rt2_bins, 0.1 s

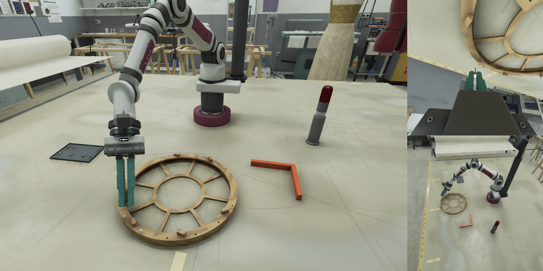R 598 -89 79, 63 21 -75, -41 91 -8, 6. Camera 882 136 418, -85 -17 -49, -19 98 -1

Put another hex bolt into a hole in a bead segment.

0 133 144 125 135 122 133 255
